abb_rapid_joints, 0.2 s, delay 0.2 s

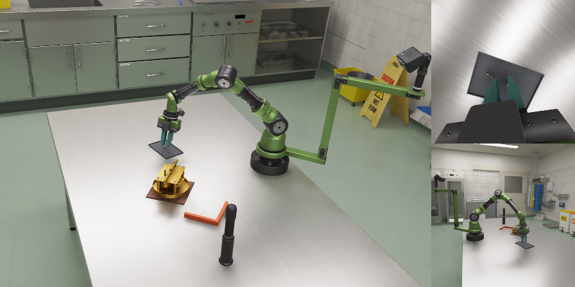R joints 53 44 -40 97 31 60 -133, 97 -464 40, 16 -8 -98, 2 -100 9, 18. Camera 1715 333 1079, -82 -28 -50, -36 93 7
MoveAbsJ [53.3,43.6,-39.9,96.9,31.1,60.0,-133.0], vmax, fine, tool0;
g_MoveTo 17.8;

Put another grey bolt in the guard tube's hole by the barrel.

MoveAbsJ [54.9,43.7,-35.4,92.7,18.2,62.3,-149.1], vmax, fine, tool0;
g_MoveTo 14.8;
